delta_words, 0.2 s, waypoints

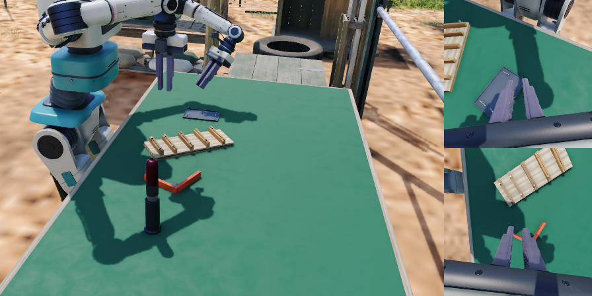R -148 551 1426, 0 100 1, 97 0 -24, 18. L -47 724 1916, -53 77 -36, -56 0 83, 18. Base. Camera 1598, 3 47 88, 100 -6 0

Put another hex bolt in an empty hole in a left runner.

R right 0 L right 3 down 11 near 3 tipnear 2 ccw 9 tipleft 2 B500500500
